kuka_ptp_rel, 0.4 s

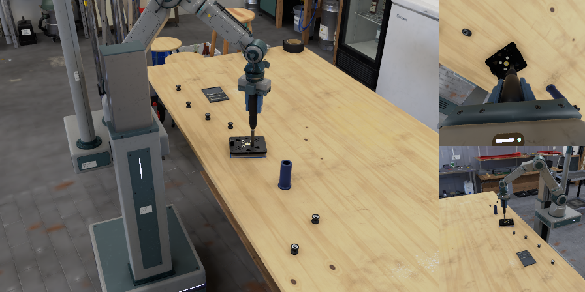R joints 100 30 -24 100 14 53 -82, -179 -448 195, 0 0 -100, -74 -68 0, 34. Torso joints 496. Base. Camera -1564 210 1006, 79 -30 -54, -36 -93 -1

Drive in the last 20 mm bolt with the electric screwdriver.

PTP_REL {A1 -0.30, A2 -1.07, A3 -0.38, A4 -0.57, A5 -0.55, A6 1.53, A7 0.40}
GRIP(24.6)
